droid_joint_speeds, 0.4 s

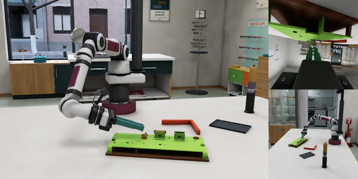R joints 29 73 69 26 108 0, 451 -7 69, 8 95 -31, -100 9 0, 6. Camera 1318 -231 385, -95 22 -20, 23 97 1

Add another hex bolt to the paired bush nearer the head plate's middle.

[0.00, 0.07, -0.06, 0.01, -0.01, -0.01, 1.00]
